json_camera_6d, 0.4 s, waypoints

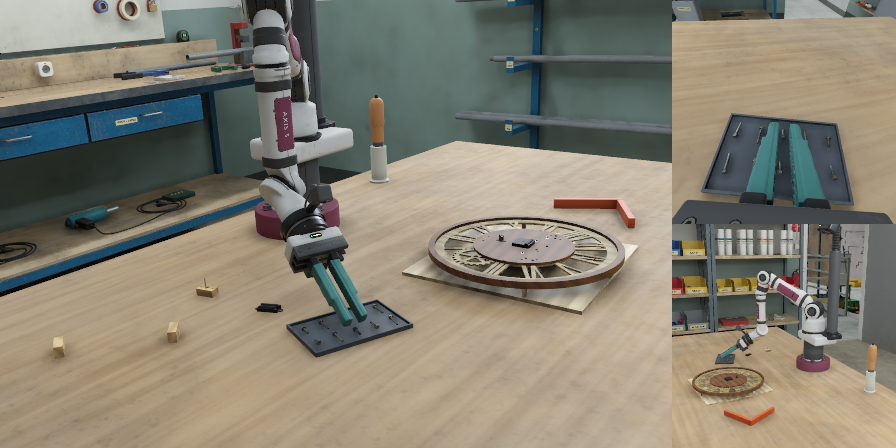R 22 122 906, 43 72 -54, -88 20 -43, 12. Camera 428, -6 -95 -31
{"arm": {"position": [0.022, 0.122, 0.906], "rotation": [0.203, -0.663, -0.721, -0.879, 0.200, -0.432], "gripper": 0.012}}

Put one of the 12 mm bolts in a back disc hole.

{"arm": {"position": [0.023, 0.133, 0.910], "rotation": [0.205, -0.663, -0.720, -0.877, 0.201, -0.436], "gripper": 0.012}}
